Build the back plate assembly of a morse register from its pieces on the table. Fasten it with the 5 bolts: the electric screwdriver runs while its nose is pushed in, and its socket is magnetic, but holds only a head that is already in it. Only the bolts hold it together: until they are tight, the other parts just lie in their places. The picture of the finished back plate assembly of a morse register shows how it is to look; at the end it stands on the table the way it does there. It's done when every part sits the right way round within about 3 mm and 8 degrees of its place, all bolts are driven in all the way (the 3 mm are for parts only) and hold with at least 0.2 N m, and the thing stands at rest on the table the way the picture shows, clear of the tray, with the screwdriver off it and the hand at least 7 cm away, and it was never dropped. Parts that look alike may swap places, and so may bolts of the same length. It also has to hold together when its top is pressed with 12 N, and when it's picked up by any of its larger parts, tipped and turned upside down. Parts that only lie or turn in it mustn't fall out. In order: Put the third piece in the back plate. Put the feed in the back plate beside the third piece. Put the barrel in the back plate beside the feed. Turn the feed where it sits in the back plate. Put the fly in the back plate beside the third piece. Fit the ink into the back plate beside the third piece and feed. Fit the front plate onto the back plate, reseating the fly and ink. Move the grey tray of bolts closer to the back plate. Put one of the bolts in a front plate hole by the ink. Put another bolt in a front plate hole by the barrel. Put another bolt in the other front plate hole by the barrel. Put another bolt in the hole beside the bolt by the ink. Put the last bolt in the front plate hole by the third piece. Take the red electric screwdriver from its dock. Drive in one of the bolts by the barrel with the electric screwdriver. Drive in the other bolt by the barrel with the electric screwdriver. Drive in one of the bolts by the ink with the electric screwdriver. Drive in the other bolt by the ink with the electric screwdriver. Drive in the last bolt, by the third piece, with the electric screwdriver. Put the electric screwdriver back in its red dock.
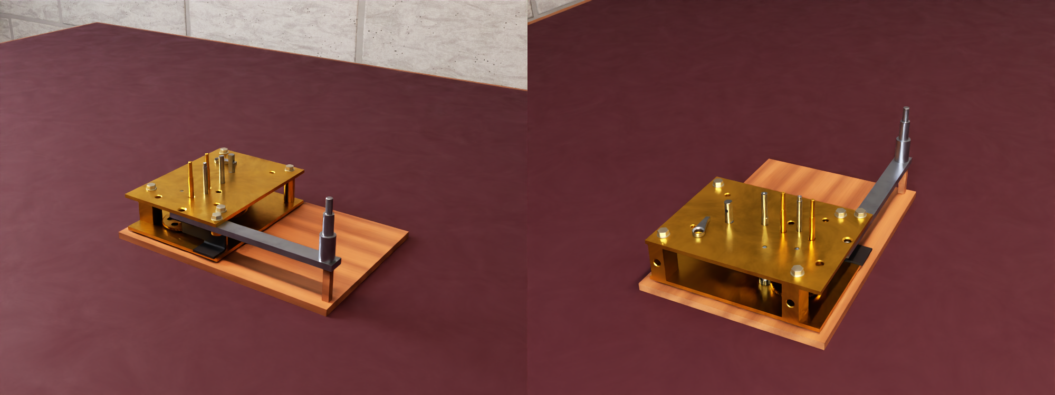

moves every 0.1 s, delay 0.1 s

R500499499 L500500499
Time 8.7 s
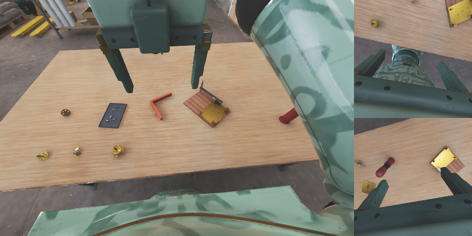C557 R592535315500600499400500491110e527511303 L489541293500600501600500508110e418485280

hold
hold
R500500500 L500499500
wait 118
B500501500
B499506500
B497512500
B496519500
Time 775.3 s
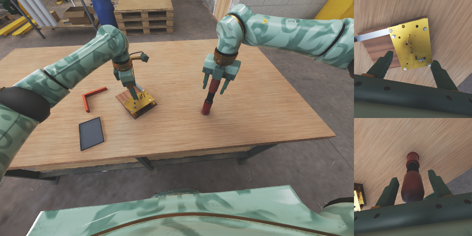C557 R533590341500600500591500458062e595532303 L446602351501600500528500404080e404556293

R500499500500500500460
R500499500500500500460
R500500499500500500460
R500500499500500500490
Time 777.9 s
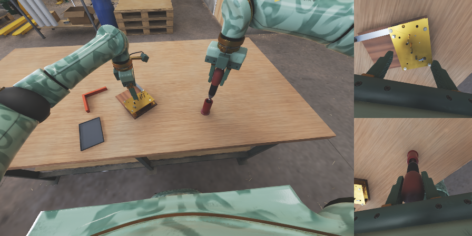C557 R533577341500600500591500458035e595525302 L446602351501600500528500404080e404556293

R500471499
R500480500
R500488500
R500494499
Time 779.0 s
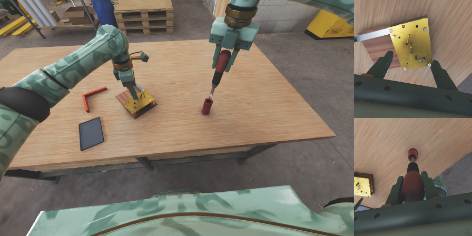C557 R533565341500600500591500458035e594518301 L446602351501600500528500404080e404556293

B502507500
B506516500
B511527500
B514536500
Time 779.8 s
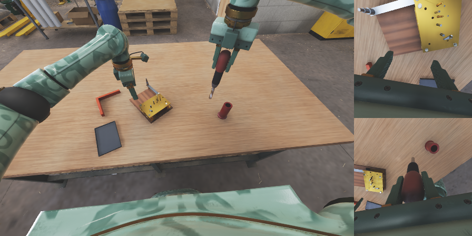C557 R533565341500600500591500458035e596518301 L446602351501600500528500404080e407556293

B517546500
R501498499 B516541500
B513533500
B508523500
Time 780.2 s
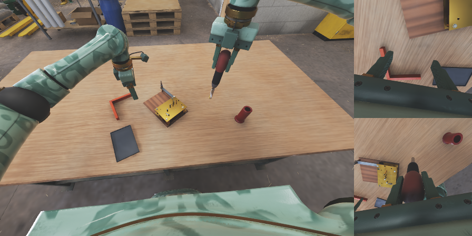C557 R533564341500600500591500458035e596518301 L447602351501600500528500404080e406556293

B504512500
hold
hold
hold
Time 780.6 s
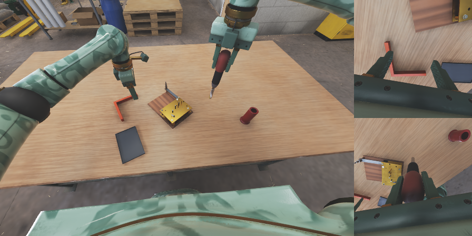C557 R533564341500600500591500458035e593518301 L446602351501600500528500404080e404556293

hold
hold
hold
hold
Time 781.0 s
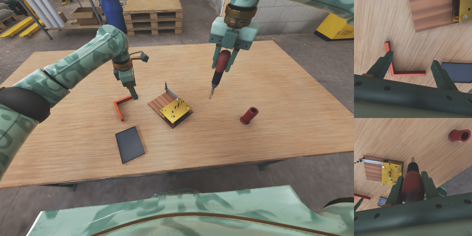C557 R533565341500600500591500458035e593518301 L446602351501600500528500404080e404556293

hold
hold
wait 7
R498498500
R494498501
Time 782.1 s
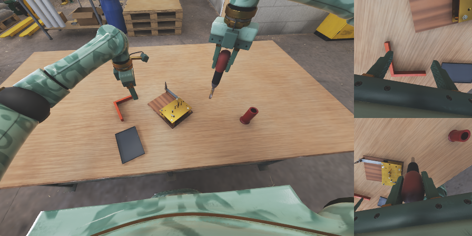C557 R533565341500600500591500458035e593518301 L446602351501600500528500404080e404556293

R487497503
R476496507
R467495510501500500500
R458494513
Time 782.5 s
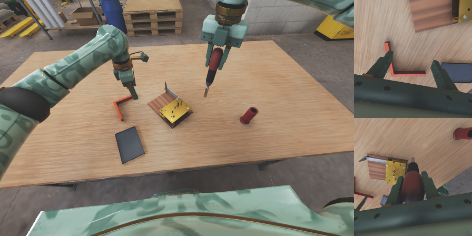C557 R526564344500600500591500458035e588517304 L446602351501600500528500404080e404556293

R454493514
R453493514502500500500
R456495513
R464499511
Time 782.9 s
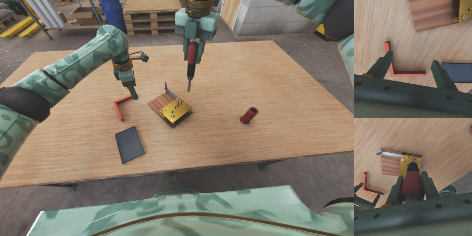C557 R507562350501600501591500458035e569515309 L446602351501600500528500404080e404556293

R474503508
R485505505
R493505502
R497503500
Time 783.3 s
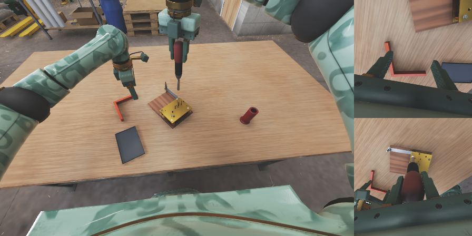C557 R497564353500600502591500458035e556516310 L446602351501600500528500404080e404556293

R499501499
hold
hold
hold
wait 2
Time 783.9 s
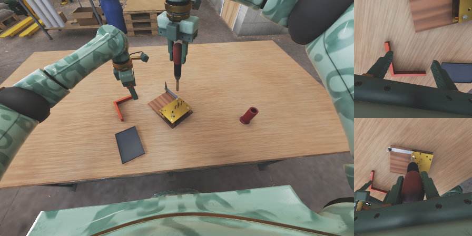C557 R497565353500600502591501458035e556517311 L446602351501600500528500404080e404556293

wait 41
R500501499
R500506500
R500511500499500500500
R500515500
R499515500
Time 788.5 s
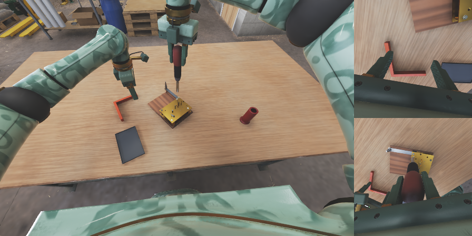C557 R496568354500600501591500458035e556519311 L446602351501600500528500404080e404556293

R499513500
R500509499
R500504499
R500500499
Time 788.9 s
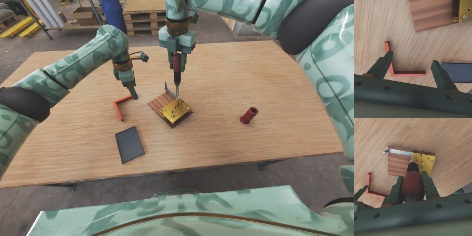C557 R496574354500600501591500458035e556523312 L446602351501600500528500404080e404556293

R500499499
R500499499499500500500
hold
hold
